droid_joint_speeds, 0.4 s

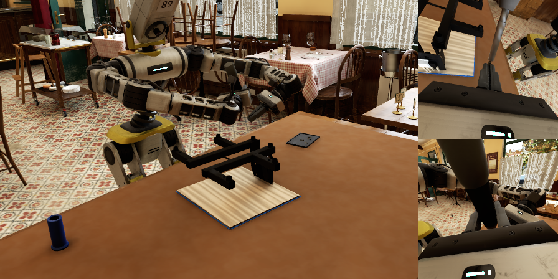R joints 89 11 -106 70 19 67 -123, 395 141 311, -53 84 11, 84 50 23, 29. L joints 63 57 -66 87 -46 87 -78, 408 189 191, -33 -78 -52, -94 30 15, 2. Torso joints 384. Base. Camera 1385 -926 690, -69 63 -37, 69 73 -4

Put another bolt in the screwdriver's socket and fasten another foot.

[0.00, 0.00, 0.00, 0.00, 0.00, 0.00, 0.00, 1.00, 0.03, 0.00, 0.01, 0.00, 0.01, 0.01, 0.06, 1.00, 0.000, 0.000, 0.000, 0.000]
